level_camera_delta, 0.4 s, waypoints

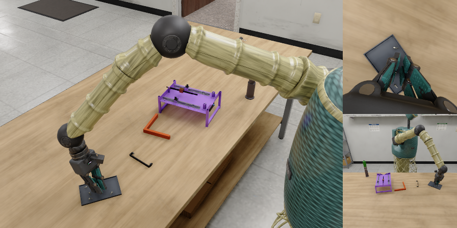R -297 907 757, 26 95 -17, -54 0 -84, 11. Base. Camera 946, -2 61 79, 100 3 0

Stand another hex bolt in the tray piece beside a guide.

R501510502 B500500500
